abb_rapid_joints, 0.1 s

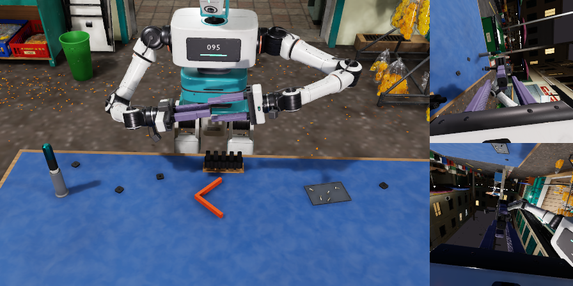R joints 26 30 -22 105 -54 59 115, 432 -9 318, 0 98 18, -100 0 0, 27. L joints 79 57 -81 110 -24 39 15, 432 12 320, 1 -98 -18, 0 -18 98, 60. Torso joints 328. Base. Camera 1529 54 1082, -77 -2 -64, -4 100 1
T_ROB_R: MoveAbsJ [26.0,29.7,-21.8,105.5,-53.8,59.3,114.7], vmax, fine, tool0;
T_ROB_R: g_MoveTo 26.5;
T_ROB_L: MoveAbsJ [79.1,57.1,-81.3,109.9,-24.0,39.2,15.4], vmax, fine, tool0;
T_ROB_L: g_MoveTo 60.4;
Set_torso [327.7];
Set_base [0.0,0.0,0.0];

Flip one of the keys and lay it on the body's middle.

T_ROB_R: g_MoveTo 0.4;
T_ROB_L: MoveAbsJ [79.2,57.1,-81.3,110.1,-24.0,39.1,15.6], vmax, fine, tool0;
T_ROB_L: g_MoveTo 36.4;
